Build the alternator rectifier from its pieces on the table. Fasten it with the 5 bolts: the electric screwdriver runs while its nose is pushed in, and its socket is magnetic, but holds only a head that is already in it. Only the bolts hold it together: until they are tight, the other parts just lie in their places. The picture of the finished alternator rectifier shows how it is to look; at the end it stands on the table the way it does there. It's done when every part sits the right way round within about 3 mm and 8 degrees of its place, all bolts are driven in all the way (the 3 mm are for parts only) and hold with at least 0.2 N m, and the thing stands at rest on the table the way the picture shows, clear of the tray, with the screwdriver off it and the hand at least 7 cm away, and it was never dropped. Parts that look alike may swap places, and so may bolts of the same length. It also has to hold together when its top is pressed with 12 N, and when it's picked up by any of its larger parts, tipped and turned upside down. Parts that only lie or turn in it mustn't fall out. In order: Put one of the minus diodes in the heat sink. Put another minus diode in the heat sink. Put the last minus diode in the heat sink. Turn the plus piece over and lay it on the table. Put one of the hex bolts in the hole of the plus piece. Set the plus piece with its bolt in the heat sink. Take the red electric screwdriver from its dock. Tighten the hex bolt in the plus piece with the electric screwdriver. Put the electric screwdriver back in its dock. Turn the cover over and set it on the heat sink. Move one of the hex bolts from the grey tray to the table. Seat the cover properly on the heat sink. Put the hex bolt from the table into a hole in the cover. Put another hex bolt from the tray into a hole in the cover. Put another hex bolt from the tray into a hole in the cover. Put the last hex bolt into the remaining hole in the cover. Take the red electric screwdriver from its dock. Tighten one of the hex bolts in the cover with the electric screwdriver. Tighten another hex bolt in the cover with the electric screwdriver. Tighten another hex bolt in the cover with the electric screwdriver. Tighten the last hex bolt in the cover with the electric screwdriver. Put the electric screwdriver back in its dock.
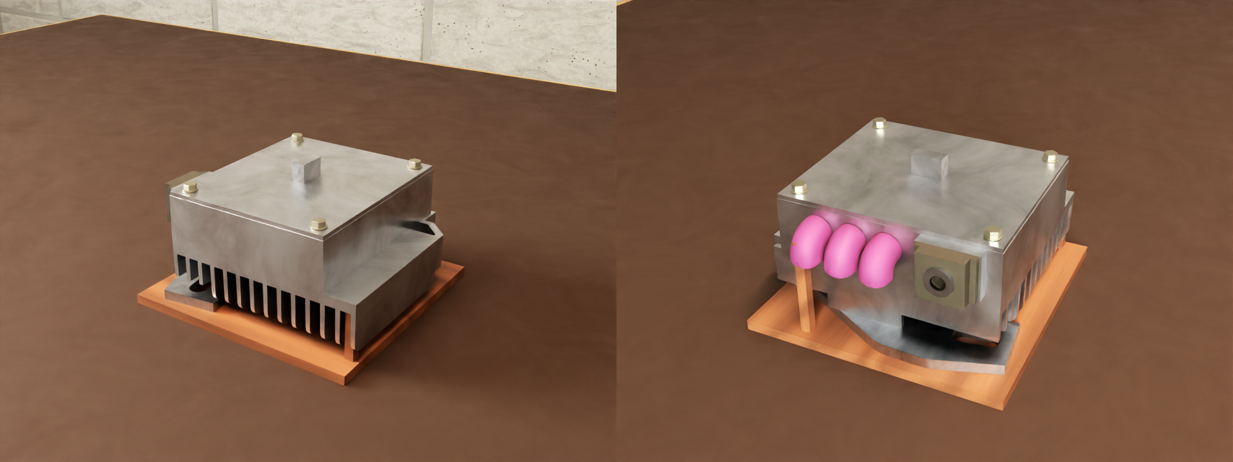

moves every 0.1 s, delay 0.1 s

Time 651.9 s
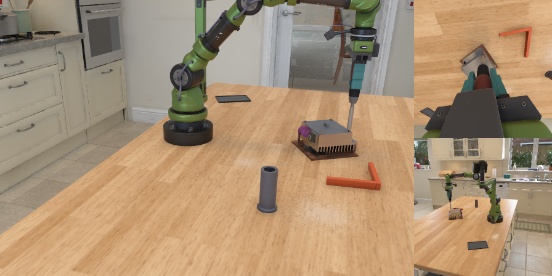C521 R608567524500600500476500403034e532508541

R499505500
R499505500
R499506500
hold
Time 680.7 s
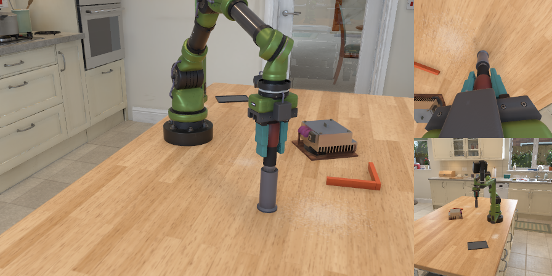C521 R536585448501600500408501460034e506507517

R499500500
hold
hold
hold
R499501500500500501515
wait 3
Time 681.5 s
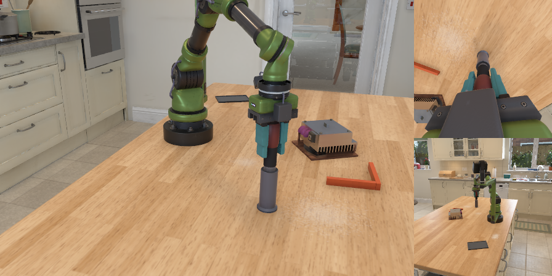C521 R536586448501600500408500460034e506507517

R500500500500500500500
hold
hold
hold
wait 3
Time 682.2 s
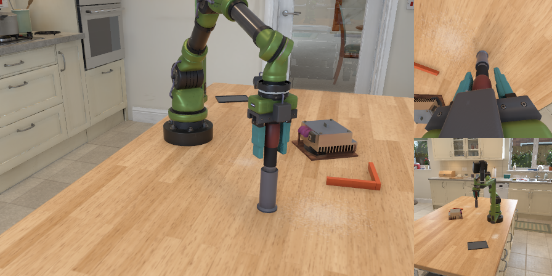C521 R536586448500600500408500460049e506507517

hold
R500498500
R500492500
R500484500
R500474499
R500465499
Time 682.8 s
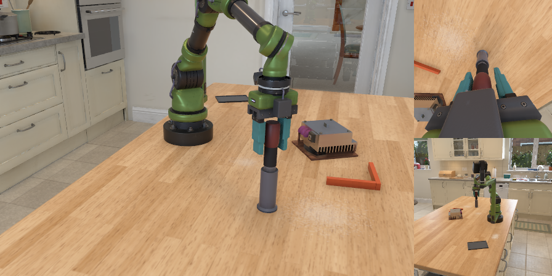C521 R536584448500600500408500460049e505506517

R501462500
R501466501
R500475501
R500485500
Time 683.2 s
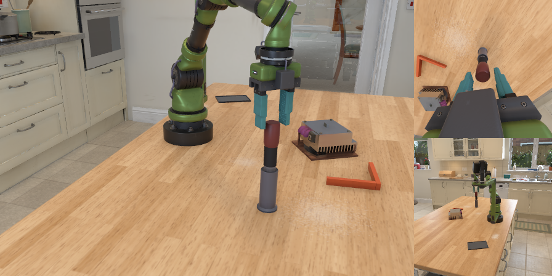C521 R536567448500600500408500460049e505504519

R500493500
hold
hold
hold
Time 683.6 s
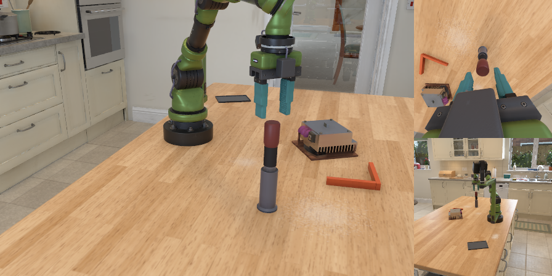C521 R536563448500600500408500460049e505504520

hold
hold
hold
hold
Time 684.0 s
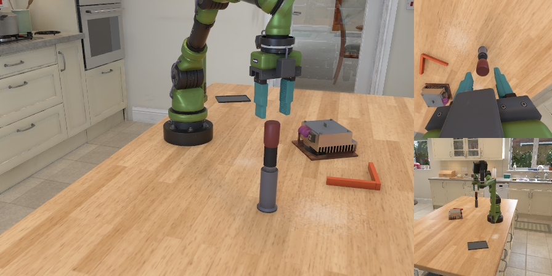C521 R536563448500600500408500460049e505504520

hold
hold
hold
hold
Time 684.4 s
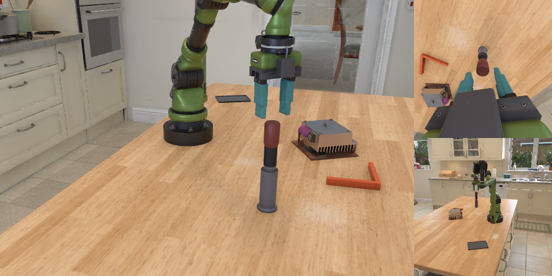C521 R536563448500600500408500460049e505504520

done
